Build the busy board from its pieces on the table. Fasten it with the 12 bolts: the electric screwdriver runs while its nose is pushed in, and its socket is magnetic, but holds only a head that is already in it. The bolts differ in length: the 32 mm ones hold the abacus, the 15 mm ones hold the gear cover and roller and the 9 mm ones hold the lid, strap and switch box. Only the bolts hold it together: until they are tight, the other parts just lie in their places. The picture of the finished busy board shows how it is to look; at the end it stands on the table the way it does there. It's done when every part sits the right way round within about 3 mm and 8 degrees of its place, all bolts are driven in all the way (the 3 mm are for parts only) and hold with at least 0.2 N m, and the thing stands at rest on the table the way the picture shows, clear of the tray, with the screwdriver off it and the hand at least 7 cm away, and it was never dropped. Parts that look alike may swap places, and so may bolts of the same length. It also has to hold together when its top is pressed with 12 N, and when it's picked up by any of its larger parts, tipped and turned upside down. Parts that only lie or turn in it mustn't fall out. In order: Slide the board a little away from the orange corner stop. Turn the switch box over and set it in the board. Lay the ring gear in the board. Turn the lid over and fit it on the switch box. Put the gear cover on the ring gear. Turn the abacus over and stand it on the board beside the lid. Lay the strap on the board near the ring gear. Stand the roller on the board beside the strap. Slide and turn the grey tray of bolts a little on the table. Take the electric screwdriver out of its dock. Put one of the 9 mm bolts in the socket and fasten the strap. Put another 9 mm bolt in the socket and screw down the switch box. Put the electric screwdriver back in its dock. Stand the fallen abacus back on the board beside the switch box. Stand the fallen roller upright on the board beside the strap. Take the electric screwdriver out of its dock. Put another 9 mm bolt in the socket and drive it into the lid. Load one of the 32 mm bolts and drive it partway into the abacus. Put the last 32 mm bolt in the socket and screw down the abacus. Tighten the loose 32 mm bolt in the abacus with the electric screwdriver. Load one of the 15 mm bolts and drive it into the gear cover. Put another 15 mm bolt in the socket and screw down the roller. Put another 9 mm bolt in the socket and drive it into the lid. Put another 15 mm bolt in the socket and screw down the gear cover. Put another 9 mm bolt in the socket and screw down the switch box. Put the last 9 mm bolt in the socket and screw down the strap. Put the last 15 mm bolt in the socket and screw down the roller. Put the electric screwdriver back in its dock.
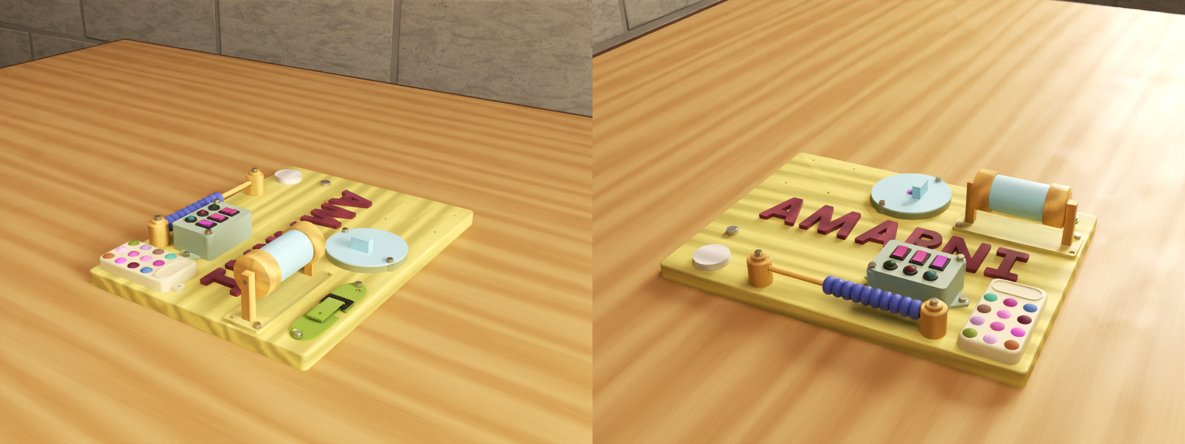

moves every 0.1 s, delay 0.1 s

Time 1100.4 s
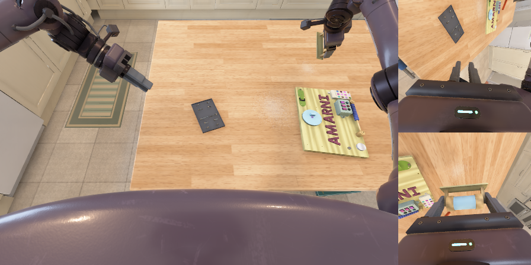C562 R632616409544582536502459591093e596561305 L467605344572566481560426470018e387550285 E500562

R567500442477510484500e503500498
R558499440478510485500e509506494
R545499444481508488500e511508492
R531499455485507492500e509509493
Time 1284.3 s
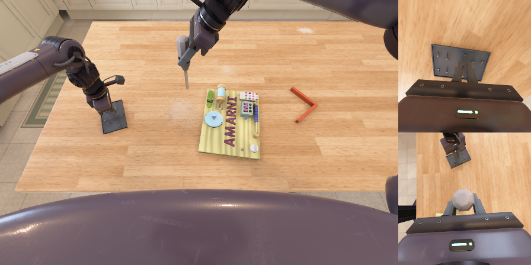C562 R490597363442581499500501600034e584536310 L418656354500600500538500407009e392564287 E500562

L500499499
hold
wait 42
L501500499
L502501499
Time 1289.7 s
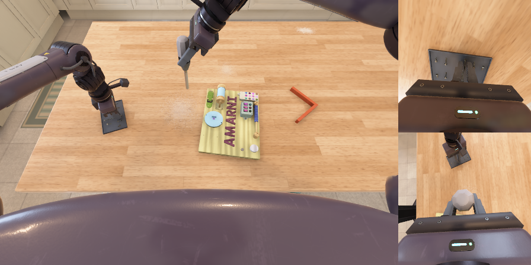C562 R490597363442581499500501600034e584536310 L420660355499600500538500407009e394566289 E500562

L501501499500500500503
L501500499500500500503
L501500498500500500503
L500500499500500500496
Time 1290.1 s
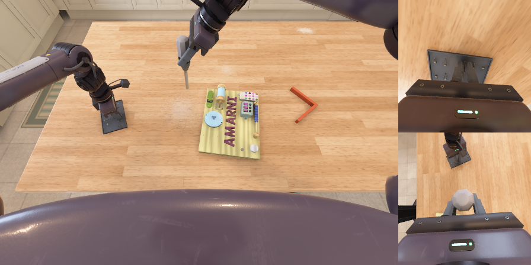C562 R490597364442581499500501600034e584536310 L420661355499600500538500407012e394566290 E500562

hold
hold
hold
hold
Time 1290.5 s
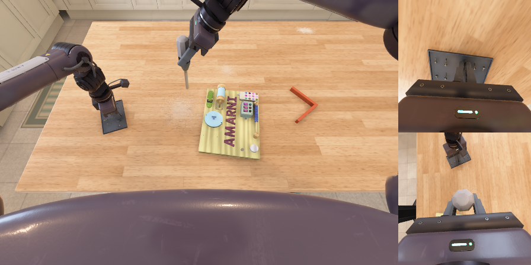C562 R490597364442581499500501600034e584536310 L420661355500600500538500407005e394566289 E500562

L502500498
hold
L503500499
hold
L504500499
L504500500500500500495
hold
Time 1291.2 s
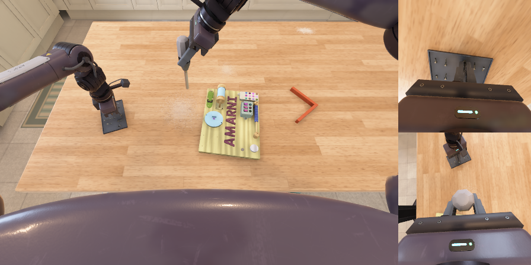C562 R490597364442581499500501600034e584536310 L420661355499600500538500408004e394566290 E500562

hold
L503500499
hold
hold
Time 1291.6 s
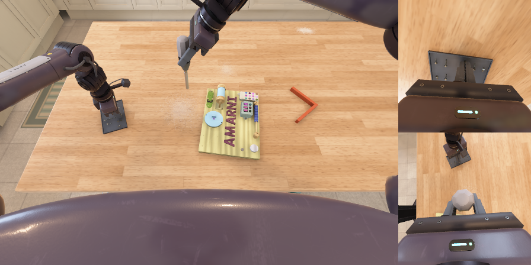C562 R490597364442581499500501600034e584536310 L420661355499600500538500408002e395566290 E500562

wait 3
L502499499
L502497499
L502493499
L501489498501500500500e500493502
L505486499502499499500
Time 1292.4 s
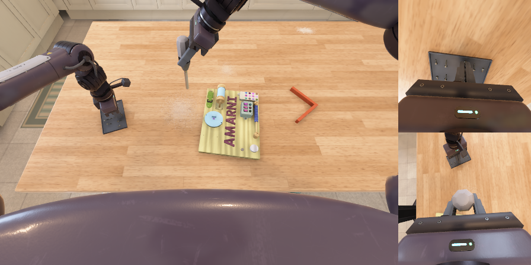C562 R490597363442581499500501600034e584536310 L421660355499600500538500408002e394566290 E500562

L510484500505498497500
L520485501510495494500
L529488503515492490500
L538492504519491486500
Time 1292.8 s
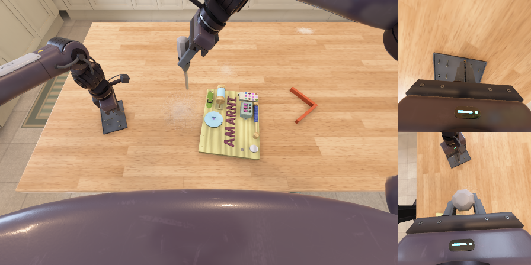C562 R490597363442581499500501600034e584536310 L425654356504600508542506409002e390564286 E500562

L546494505523490483500
L549493506524489481500
L549491506523489479500
L549490506523490478500
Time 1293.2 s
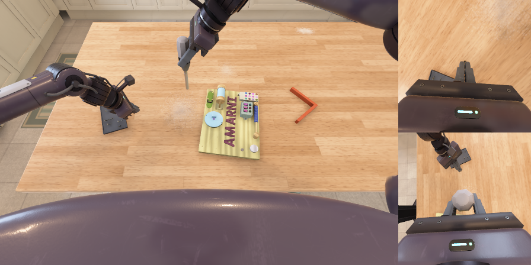C562 R490597364442581499500501600034e584536310 L444651359523589540558521421002e383567273 E500562

L548490504523491478500
L546491503522492477500
L546491502521493476500
L546491501521494476500e519538507
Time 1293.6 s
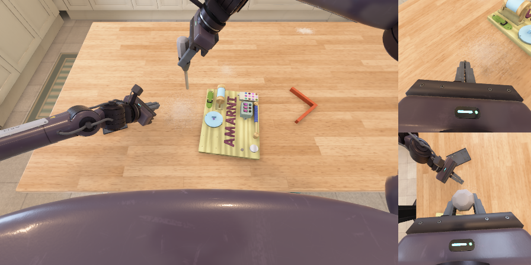C562 R490597364442581499500501600034e584536310 L464647361540560569575521438002e382574267 E500562

L545490500521495476500
L541490500520496477500
L537492499517497479500
L528494499513498485500
